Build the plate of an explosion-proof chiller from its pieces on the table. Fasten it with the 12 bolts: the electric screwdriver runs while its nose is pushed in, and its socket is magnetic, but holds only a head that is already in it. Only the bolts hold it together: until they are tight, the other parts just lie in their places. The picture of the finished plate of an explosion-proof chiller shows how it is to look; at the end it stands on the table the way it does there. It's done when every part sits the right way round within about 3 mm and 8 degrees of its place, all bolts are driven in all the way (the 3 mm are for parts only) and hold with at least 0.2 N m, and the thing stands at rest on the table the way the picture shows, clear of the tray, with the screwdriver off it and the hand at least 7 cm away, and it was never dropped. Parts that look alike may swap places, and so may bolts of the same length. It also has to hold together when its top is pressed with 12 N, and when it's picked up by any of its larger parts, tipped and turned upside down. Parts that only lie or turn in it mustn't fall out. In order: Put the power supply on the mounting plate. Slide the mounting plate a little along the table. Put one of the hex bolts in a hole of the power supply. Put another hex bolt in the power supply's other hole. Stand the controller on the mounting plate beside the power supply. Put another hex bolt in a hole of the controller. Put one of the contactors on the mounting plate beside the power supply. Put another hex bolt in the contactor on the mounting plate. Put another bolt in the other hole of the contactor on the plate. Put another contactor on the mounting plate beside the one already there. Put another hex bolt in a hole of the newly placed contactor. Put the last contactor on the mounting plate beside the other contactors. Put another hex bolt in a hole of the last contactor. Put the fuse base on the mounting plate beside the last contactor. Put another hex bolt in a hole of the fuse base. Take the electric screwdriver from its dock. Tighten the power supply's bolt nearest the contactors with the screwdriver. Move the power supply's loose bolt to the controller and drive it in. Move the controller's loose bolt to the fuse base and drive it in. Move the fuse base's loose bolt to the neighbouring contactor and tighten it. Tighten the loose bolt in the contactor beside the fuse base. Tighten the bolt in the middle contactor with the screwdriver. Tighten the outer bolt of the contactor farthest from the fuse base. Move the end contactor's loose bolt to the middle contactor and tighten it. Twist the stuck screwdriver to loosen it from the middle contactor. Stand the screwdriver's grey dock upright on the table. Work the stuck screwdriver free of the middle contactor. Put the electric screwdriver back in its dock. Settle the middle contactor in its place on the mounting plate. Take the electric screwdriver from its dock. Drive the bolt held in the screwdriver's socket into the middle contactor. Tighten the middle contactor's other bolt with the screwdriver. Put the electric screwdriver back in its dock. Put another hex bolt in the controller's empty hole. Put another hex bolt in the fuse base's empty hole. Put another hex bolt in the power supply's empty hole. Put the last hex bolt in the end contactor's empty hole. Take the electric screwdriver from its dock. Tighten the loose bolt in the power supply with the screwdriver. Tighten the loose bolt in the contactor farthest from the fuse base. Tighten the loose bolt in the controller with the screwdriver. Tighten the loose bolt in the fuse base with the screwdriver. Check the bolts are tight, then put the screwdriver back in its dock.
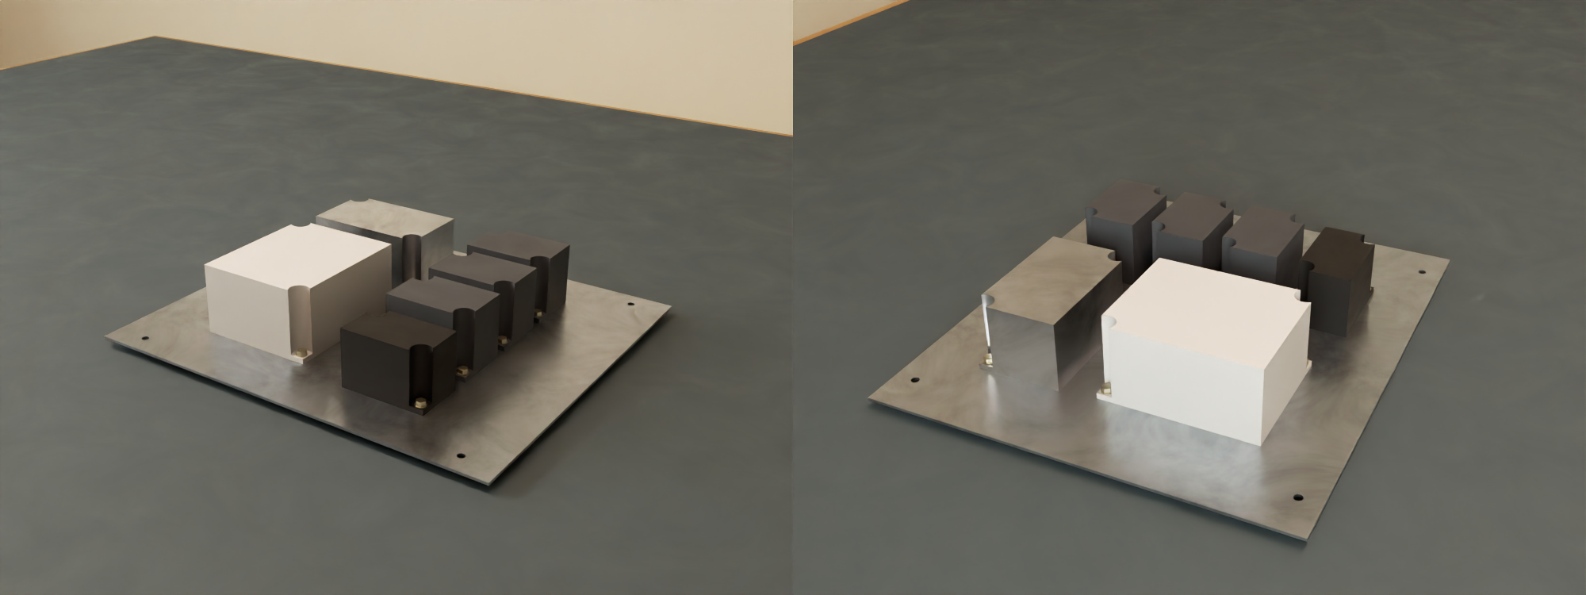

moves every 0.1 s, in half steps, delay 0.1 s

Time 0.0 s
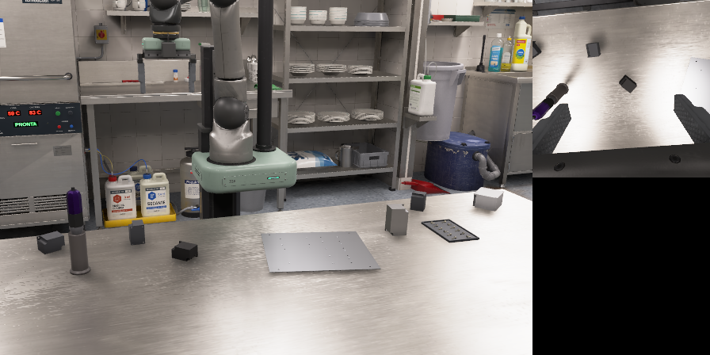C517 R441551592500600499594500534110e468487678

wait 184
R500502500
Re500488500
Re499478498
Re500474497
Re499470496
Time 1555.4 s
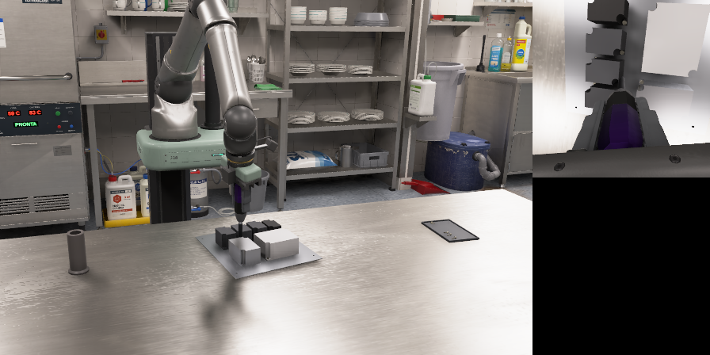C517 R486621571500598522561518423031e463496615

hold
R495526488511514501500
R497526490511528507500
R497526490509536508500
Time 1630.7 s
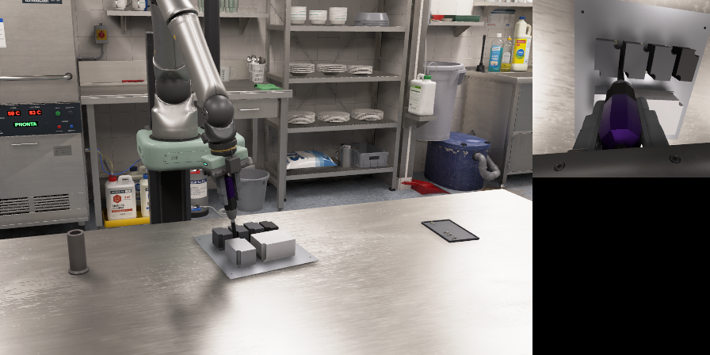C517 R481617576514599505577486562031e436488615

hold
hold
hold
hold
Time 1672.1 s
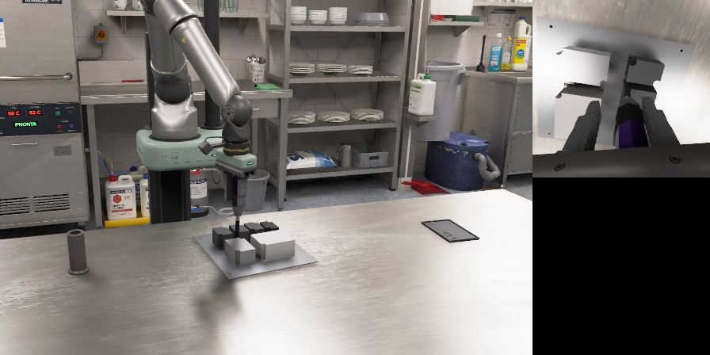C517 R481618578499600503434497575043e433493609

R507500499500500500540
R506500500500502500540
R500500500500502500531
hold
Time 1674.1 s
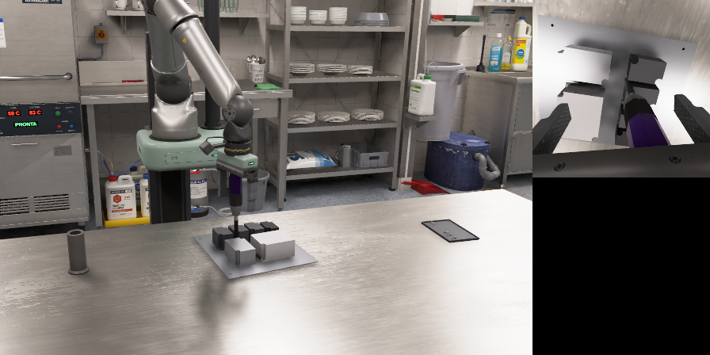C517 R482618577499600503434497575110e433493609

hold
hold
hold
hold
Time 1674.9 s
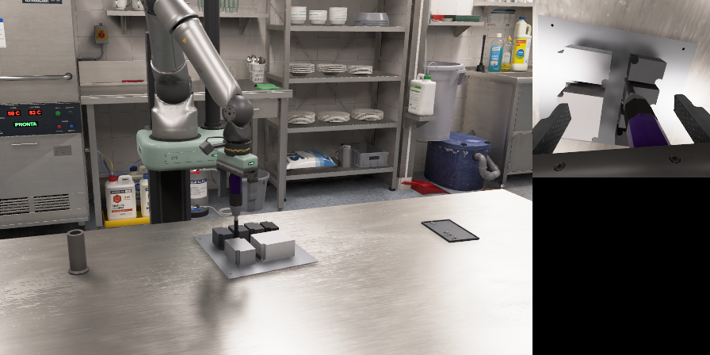C517 R482618577499600503434497575110e433493609

hold
hold
hold
hold
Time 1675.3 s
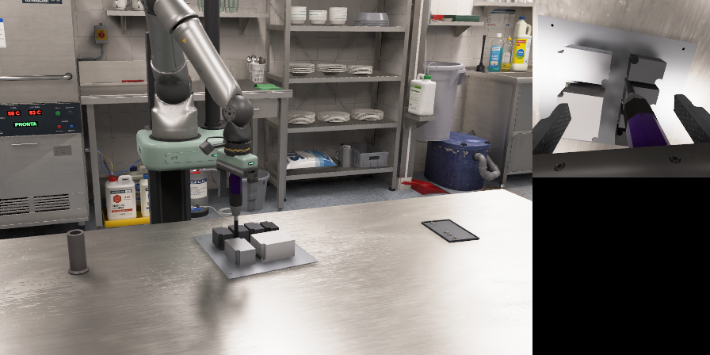C517 R482618577499600503434497575110e433493609

hold
hold
hold
hold
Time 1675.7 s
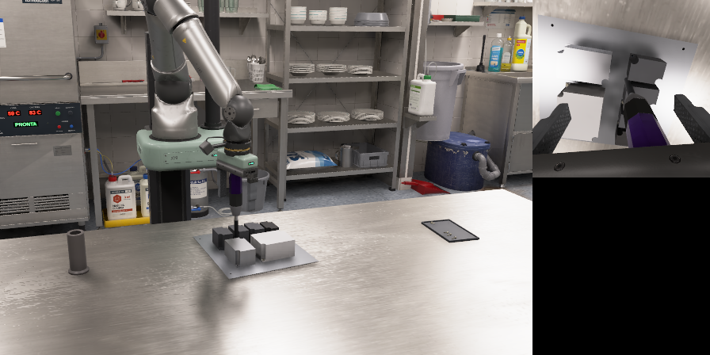C517 R482618577499600503434497575110e433493609

hold
hold
hold
hold
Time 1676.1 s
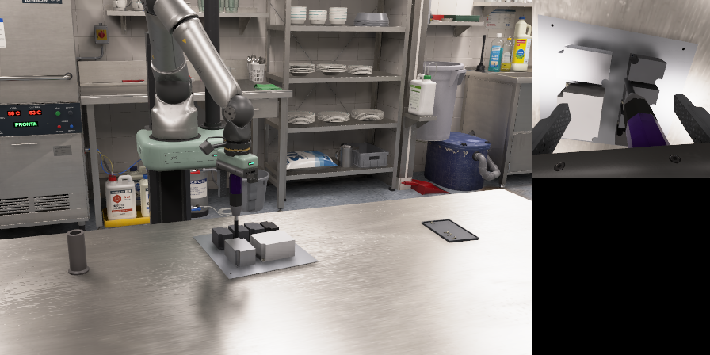C517 R482618577499600503434497575110e433493609

hold
hold
hold
hold
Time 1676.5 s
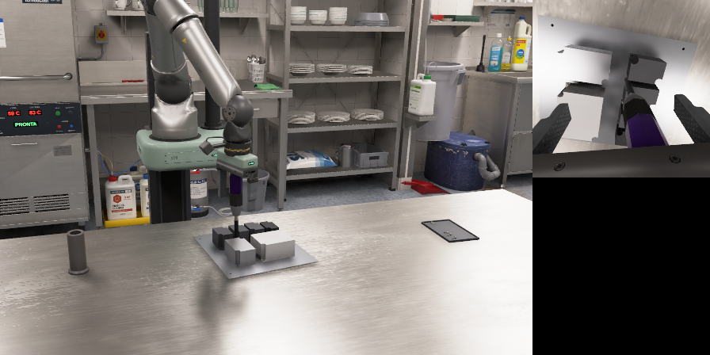C517 R482618577499600503434497575110e433493609

hold
hold
hold
hold
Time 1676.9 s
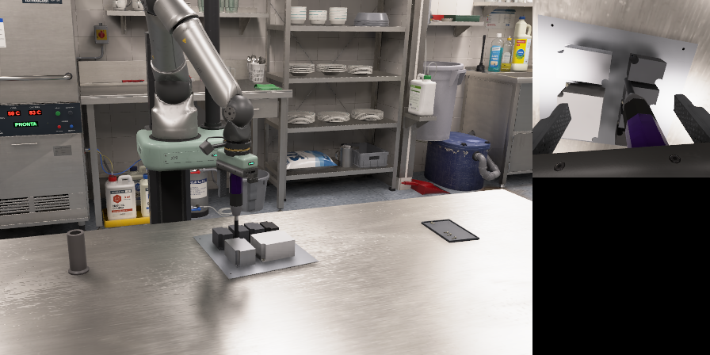C517 R482618577499600503434497575110e433493609

hold
hold
hold
hold
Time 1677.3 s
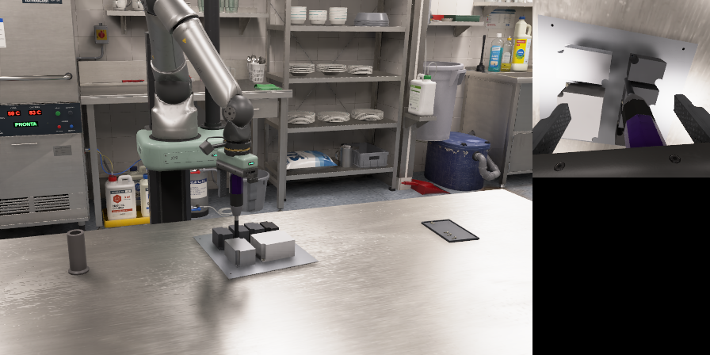C517 R482618577499600503434497575110e433493609

hold
hold
hold
hold
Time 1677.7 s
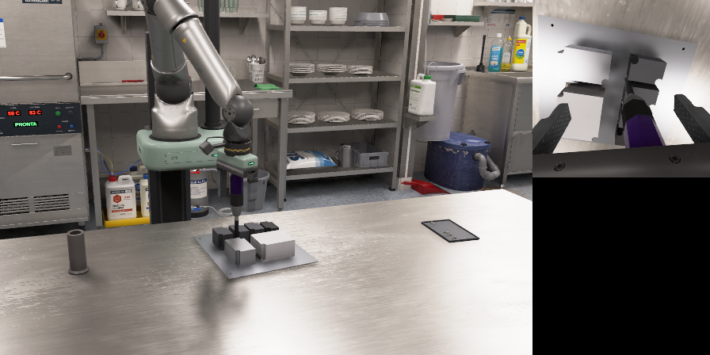C517 R482618577499600503434497575110e433493609

hold
hold
hold
hold
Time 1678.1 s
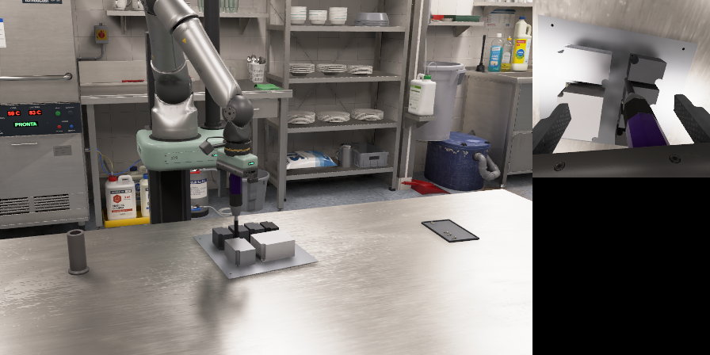C517 R482618577499600503434497575110e433493609

hold
hold
hold
hold
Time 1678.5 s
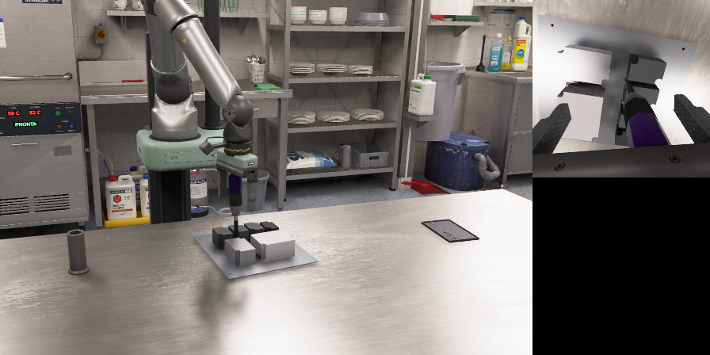C517 R482618577499600503434497575110e433493609

hold
hold
hold
hold
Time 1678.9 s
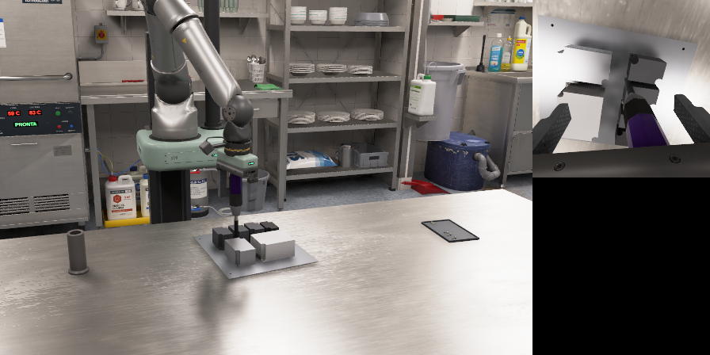C517 R482618577499600503434497575110e433493609

hold
hold
hold
hold
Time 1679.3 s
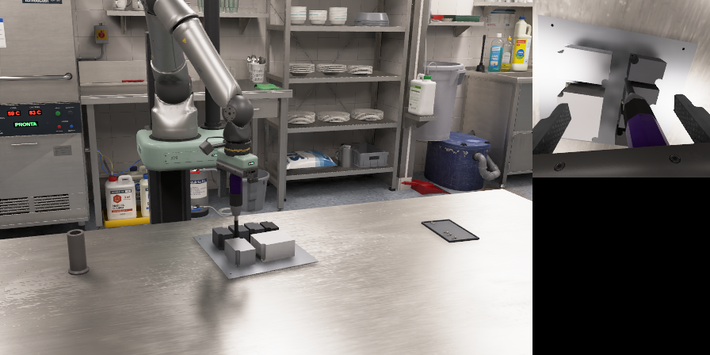C517 R482618577499600503434497575110e433493609

hold
hold
hold
hold
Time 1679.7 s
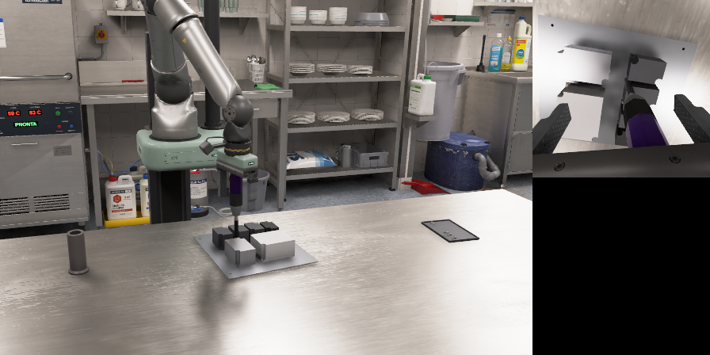C517 R482618577499600503434497575110e433493609

hold
R500500500500500500480
R500500503
R500500506
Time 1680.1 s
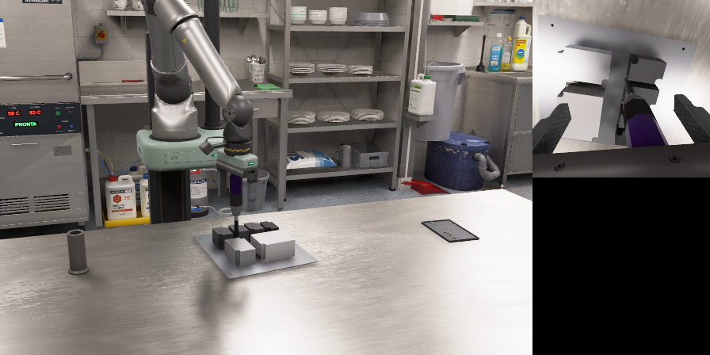C517 R482618577499600503434497575101e433493609

R498500510
R496498511
R495498512
R496498514
